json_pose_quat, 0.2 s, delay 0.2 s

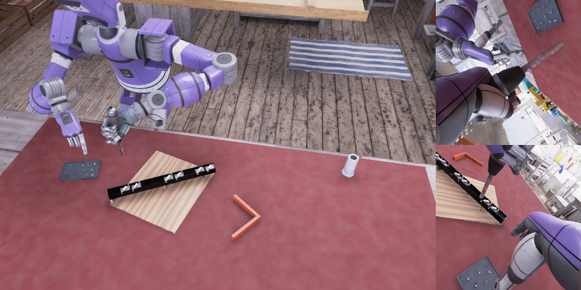R 491 2 158, -2 0 -100, 73 68 -2, 72, tips 15 -12 123, 15 106 124, 6 44 74, -10 40 66. L 559 163 261, 98 -11 -17, 14 98 15, 0, tips 36 -64 103, 20 -35 72, 6 -35 71, -9 -30 67. Base. Camera 1317 710 1082, -70 -15 -70, -21 98 -1
{"right": {"position": [0.491, 0.002, 0.158], "rotation": [0.009, -0.398, -0.917, 0.006], "gripper": 0.072, "thumb": [0.015, -0.012, 0.123], "index": [0.015, 0.106, 0.124], "middle": [0.006, 0.044, 0.074], "ring": [-0.010, 0.040, 0.066]}, "left": {"position": [0.559, 0.163, 0.261], "rotation": [0.643, 0.101, 0.760, 0.011], "gripper": 0.000, "thumb": [0.036, -0.064, 0.103], "index": [0.020, -0.035, 0.072], "middle": [0.006, -0.035, 0.071], "ring": [-0.009, -0.030, 0.067]}, "base": [0.000, 0.000, 0.000]}

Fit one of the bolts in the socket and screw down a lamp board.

{"right": {"position": [0.491, 0.002, 0.115], "gripper": 0.044, "thumb": [0.015, 0.008, 0.117], "index": [0.015, 0.087, 0.120], "middle": [0.006, 0.043, 0.074], "ring": [-0.010, 0.040, 0.065]}, "left": {"rotation": [0.640, 0.101, 0.762, 0.011], "thumb": [0.034, -0.074, 0.096], "index": [0.021, -0.043, 0.054], "middle": [0.006, -0.042, 0.052], "ring": [-0.010, -0.041, 0.047]}}
